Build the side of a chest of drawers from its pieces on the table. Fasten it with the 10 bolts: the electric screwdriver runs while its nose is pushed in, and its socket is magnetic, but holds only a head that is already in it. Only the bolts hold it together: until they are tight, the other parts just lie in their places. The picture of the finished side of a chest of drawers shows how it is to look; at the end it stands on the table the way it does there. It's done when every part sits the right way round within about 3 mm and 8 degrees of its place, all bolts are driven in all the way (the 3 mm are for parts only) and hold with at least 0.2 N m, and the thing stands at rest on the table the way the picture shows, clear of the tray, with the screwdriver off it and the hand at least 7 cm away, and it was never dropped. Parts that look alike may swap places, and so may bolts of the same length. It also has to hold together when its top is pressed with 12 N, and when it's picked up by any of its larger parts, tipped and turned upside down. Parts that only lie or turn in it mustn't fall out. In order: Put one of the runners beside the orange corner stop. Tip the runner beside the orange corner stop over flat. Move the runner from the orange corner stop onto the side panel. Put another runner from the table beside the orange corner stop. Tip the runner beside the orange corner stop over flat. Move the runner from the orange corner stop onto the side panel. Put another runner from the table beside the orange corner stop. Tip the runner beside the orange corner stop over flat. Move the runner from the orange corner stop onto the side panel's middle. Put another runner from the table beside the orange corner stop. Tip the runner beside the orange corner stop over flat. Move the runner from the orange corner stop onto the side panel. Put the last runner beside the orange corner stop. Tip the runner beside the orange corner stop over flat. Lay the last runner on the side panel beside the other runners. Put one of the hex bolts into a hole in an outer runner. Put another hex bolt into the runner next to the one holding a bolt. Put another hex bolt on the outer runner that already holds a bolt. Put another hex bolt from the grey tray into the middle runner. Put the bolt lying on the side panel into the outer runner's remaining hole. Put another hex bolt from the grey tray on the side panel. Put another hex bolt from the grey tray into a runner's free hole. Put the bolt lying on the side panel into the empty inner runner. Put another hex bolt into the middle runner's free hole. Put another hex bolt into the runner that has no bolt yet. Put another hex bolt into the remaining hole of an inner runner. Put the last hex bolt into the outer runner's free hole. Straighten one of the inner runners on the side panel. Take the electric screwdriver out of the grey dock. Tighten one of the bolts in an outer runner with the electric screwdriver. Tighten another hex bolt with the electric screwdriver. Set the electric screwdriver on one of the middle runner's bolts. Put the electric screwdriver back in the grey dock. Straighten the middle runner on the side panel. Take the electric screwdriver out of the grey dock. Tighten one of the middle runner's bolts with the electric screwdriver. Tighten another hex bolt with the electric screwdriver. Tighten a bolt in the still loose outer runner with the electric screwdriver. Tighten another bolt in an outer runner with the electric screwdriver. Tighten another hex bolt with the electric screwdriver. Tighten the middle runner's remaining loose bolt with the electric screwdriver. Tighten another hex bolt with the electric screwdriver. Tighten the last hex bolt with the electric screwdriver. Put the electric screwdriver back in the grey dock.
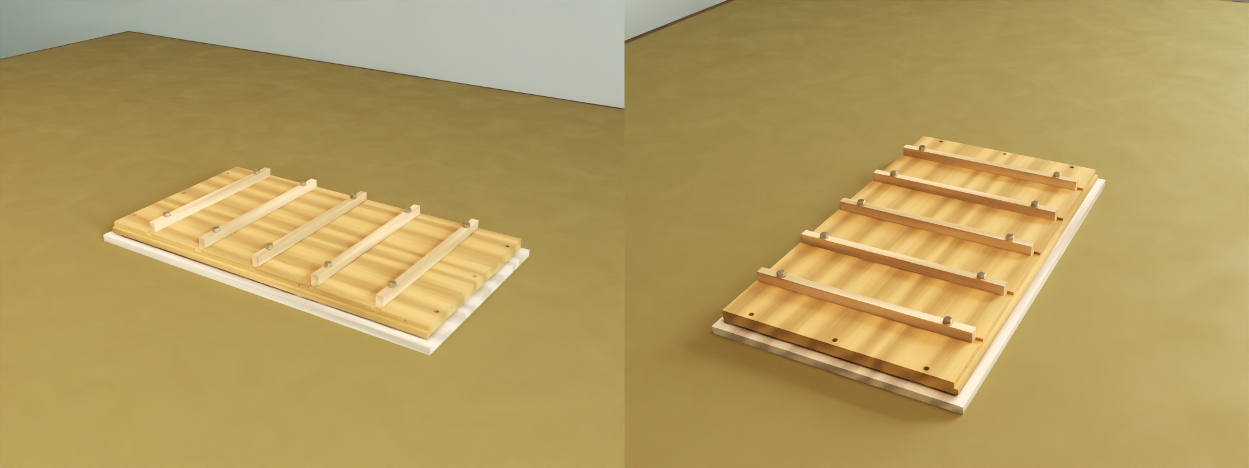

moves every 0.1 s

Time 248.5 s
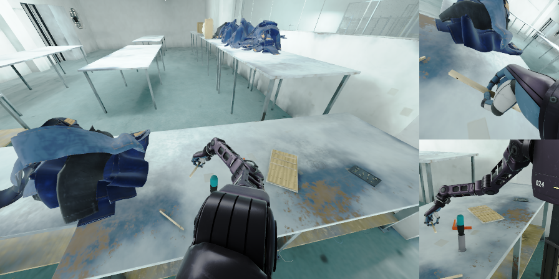C540 R483662385489597481413500549001t515529590i516547592m505538553r491536547l482535543e536605324 E430539

B442465501
B441465501
B441465500
B443466500
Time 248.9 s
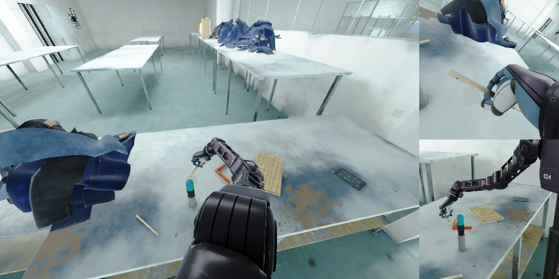C540 R483662385489597481413500549001t515529590i516547592m505538553r491536547l482535543e533605324 E430539

B447468501
B451470501
B455473501
B461477500
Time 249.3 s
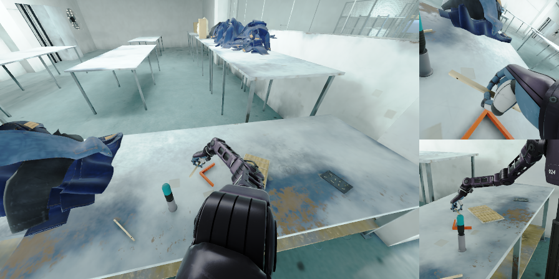C540 R482662385489597480413500549001t515529590i516547592m505538553r491536547l482535543e532605323 E430539

B467481500
B474484500
B481489500
B490494500
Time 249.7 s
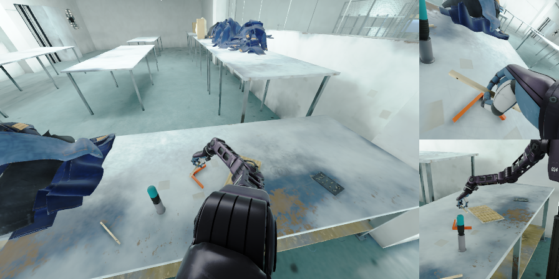C540 R482662385489597480413500549001t515529590i516547592m505538553r491536547l482535543e531606323 E430539

hold
hold
Rt502514493
hold
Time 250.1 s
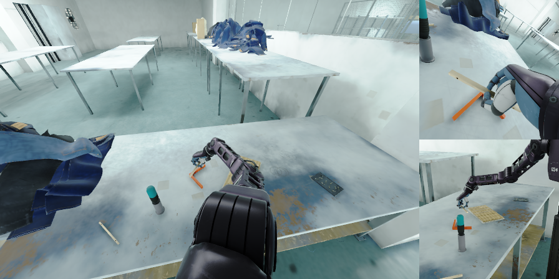C540 R483662385489597481413500549001t515529590i516547592m505538553r491536547l482535543e533605324 E430539

hold
hold
hold
hold
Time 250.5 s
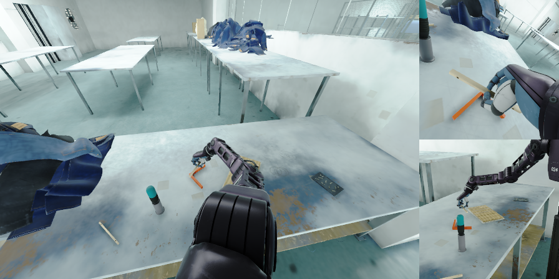C540 R483662385489597480413500549001t515529590i516547592m505538553r491536547l482535543e533605323 E430539

hold
hold
hold
hold
R500501498500503500500
